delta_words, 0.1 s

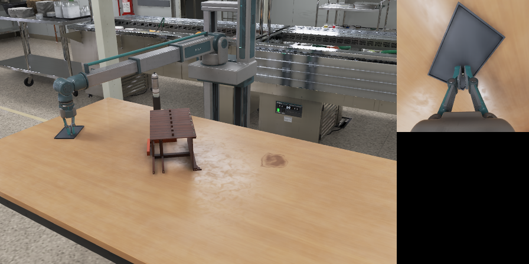R -631 744 1743, -3 100 7, 87 -1 48, 7. Base. Camera 763, -1 40 92, 100 3 0

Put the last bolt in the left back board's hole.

R right 1 up 4 tipaway 0 open 1
